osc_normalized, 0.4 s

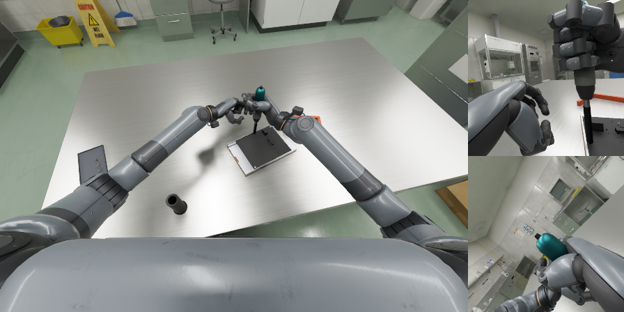R 565 -22 191, 0 100 2, 100 0 1, 0, tips 38 59 105, 24 38 69, 6 37 69, -13 33 63. L 627 -45 61, 4 -71 -71, -79 41 -46, 1, tips 18 -34 107, 25 -58 109, 6 -44 75, -13 -40 67. Base. Head 0 60. Camera 118 0 611, 50 0 -87, 0 -100 0

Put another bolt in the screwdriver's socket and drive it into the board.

[0.049, -0.002, 0.008, 0.013, -0.001, -0.210, 1.00, 0.000, 0.000, 0.000, -0.006, -0.006, -0.006, 0.000, 0.000, 0.000, 0.000, 0.000, 0.000, 0.000, 0.000, 0.000, 0.000, 0.000, 0.000, 0.99, 0.000, 0.000, 0.000, 0.000, 0.000, 0.000, 0.000, 0.000, 0.000, 0.000, 0.000, 0.000, 0.000, 0.000, 0.000, 0.000, 0.000]
